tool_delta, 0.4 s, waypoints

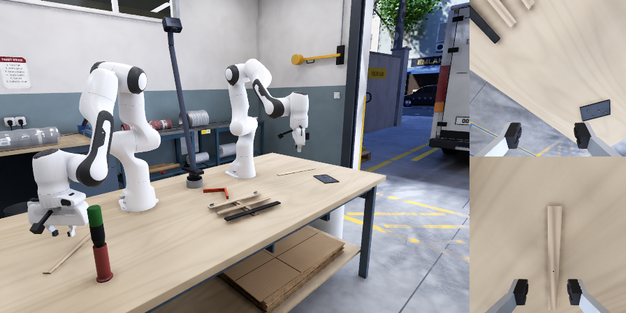R -601 454 841, 1 100 1, -100 1 8, 46. L 324 297 1394, 0 100 4, 8 -4 100, 62. Camera 1316, -1 23 97, 100 3 0

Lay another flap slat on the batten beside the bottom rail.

R506511530499501499499 L397616449504499529500
